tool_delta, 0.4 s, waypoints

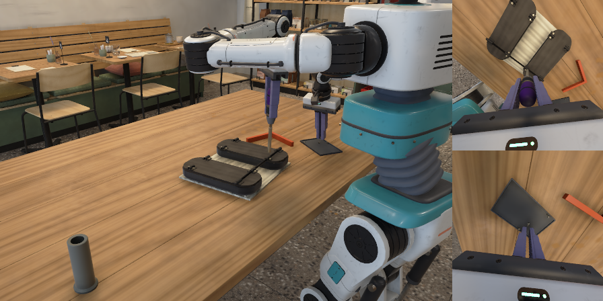R 373 532 1366, 14 97 18, -80 0 60, 8. L 141 360 1125, 0 100 0, -23 0 97, 32. Base. Camera 565, 0 40 92, 100 0 0

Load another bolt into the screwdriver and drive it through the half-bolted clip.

R504499516500500500501 L500500499500500500468 B500500500
